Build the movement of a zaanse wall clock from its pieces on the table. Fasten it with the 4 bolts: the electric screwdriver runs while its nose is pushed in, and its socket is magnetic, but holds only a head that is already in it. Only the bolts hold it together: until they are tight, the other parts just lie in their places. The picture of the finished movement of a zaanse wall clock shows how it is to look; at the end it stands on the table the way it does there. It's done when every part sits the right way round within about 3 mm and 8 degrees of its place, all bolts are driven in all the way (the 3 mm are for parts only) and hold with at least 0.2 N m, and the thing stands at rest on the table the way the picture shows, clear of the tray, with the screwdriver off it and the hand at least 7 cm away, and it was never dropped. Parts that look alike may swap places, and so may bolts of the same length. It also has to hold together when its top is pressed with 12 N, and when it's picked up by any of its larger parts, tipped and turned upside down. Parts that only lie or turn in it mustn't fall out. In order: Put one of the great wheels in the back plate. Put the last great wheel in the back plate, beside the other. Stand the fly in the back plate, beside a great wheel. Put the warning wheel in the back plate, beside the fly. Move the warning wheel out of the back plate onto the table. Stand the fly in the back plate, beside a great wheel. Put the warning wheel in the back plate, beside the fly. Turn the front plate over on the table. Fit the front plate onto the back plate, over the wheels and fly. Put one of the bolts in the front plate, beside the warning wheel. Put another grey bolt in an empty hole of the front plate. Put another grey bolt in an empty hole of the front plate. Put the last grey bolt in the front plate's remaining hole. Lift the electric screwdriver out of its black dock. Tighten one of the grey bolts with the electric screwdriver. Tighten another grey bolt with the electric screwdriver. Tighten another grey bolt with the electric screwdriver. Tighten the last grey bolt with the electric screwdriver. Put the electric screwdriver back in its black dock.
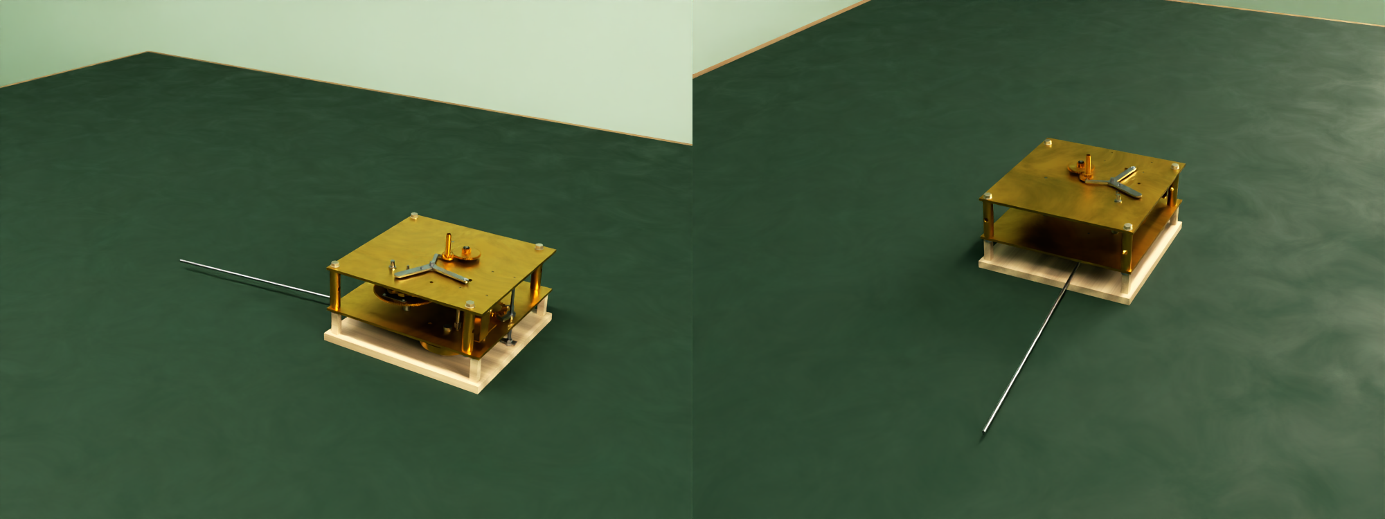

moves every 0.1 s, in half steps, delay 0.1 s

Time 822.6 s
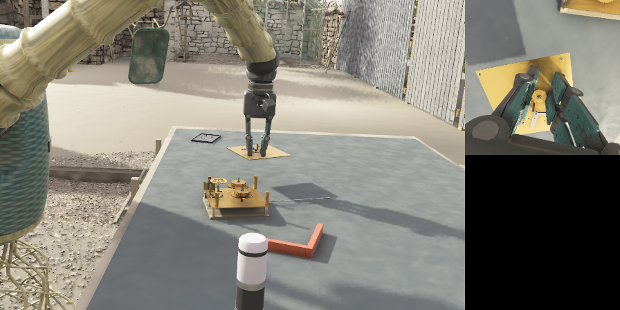C515 R518580575499600501400499501021e476475475

R465490406498516500500
R468496404498516500500e457492414
R465496406500516500500
R466498404500516500500e452502411
R467498406498516502500
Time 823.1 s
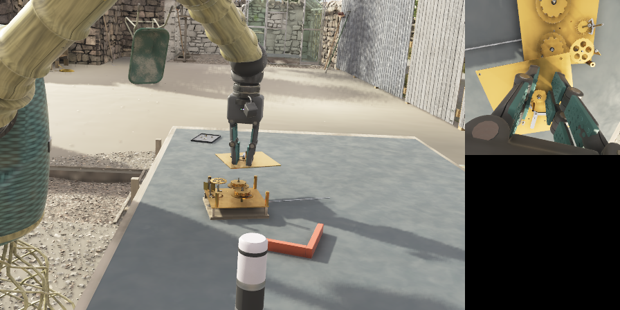C515 R508579546500600501402500518021e461472446

R468500414498516502500e454508422
R474504426500514500500
R480508443500510500500
R489510463498506500500
R495510485
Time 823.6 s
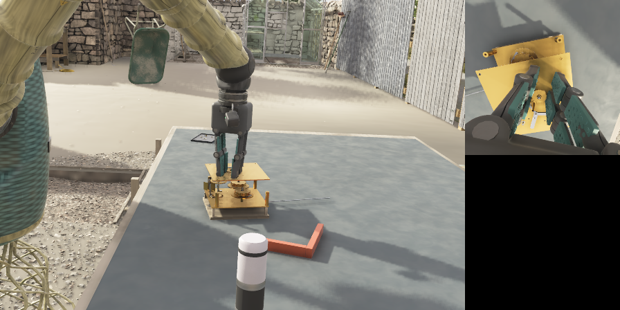C515 R501580528500600501404500529021e452474430

R499506496
R500502500
R500500500
hold
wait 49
R500496500498500498500
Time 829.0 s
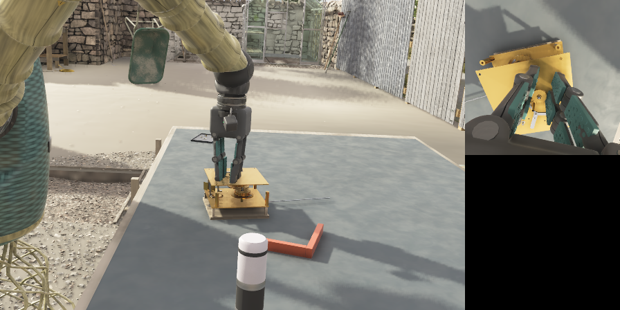C515 R501582527500600500404500529021e451475429

R500494498497498493500
R498492498496496491500
R496490497494496489500e493486507
R498490498490494486500
R499492496490494486500
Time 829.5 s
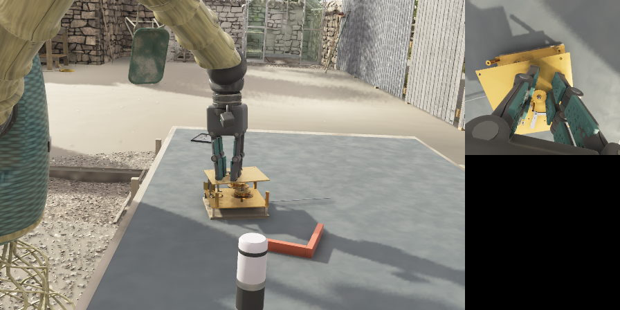C515 R501581526508600495404508526021e450472431

R498494498492494488500
R498496498496496491500
hold
R498500500498500498500
hold
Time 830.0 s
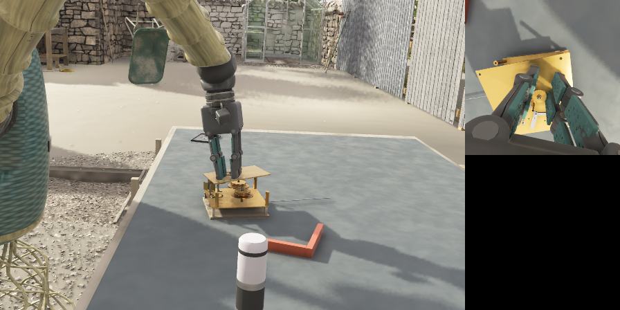C515 R501580525516598490404518522021e448467434

hold
hold
hold
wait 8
R500498500
R500500500
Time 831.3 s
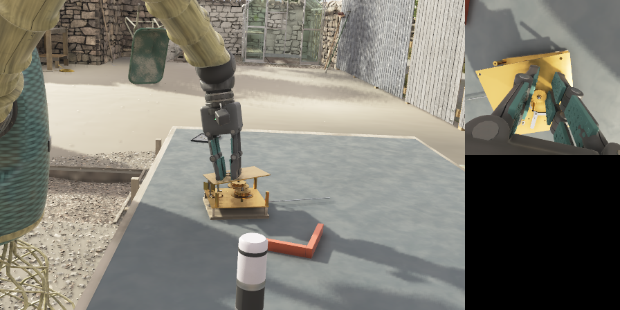C515 R501581525516598490404518522021e448467434

hold
R500502502
hold
hold
R498500500
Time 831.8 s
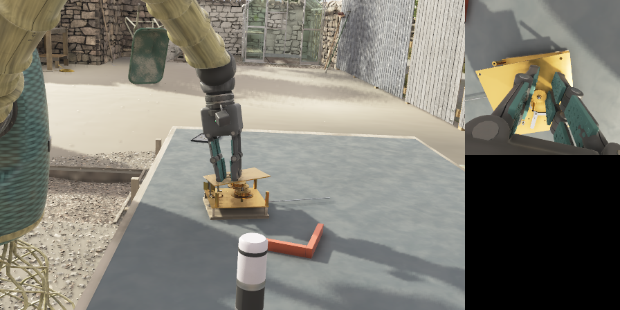C515 R501581525516598490404518522021e448467435

hold
R500502502
hold
R500502500
hold
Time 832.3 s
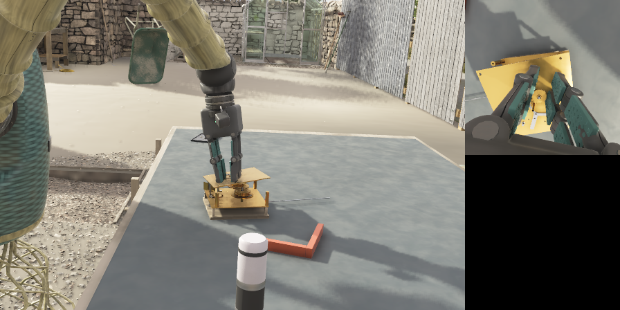C515 R501582525516598490404518522021e449468434

R500498500500500500500
hold
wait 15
R500500502
hold
hold
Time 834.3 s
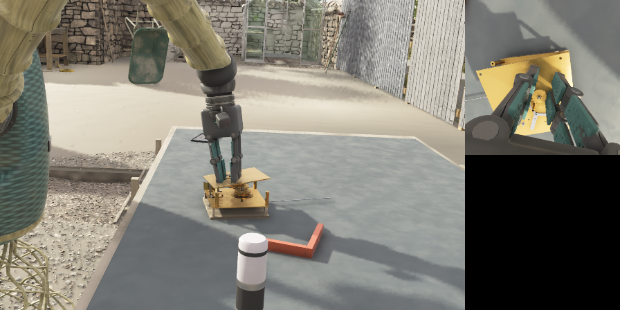C515 R501582525515598491404517522021e449468434

hold
R498498500498500498500
hold
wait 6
R500494500498500500500
hold
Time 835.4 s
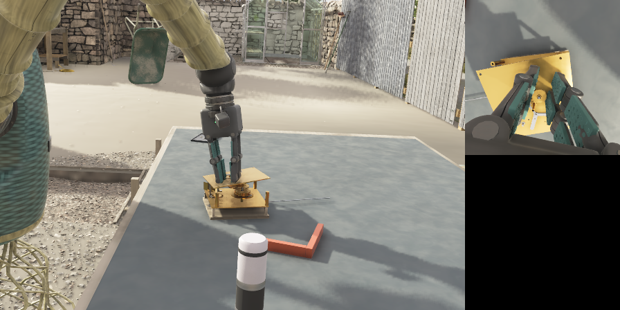C515 R501582525516598490404518522021e449467435

R500498500508500502500
R499504496516500503500
R501506494520500504500
R500502498518500503500
R500500500512500502500
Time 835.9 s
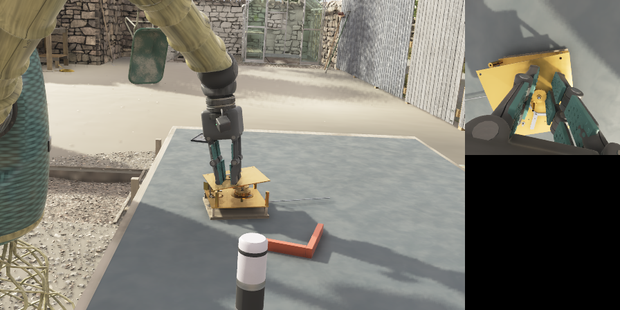C515 R501583524513599500404513524021e447474425

R500500500506500501500
R500502500
hold
hold
hold
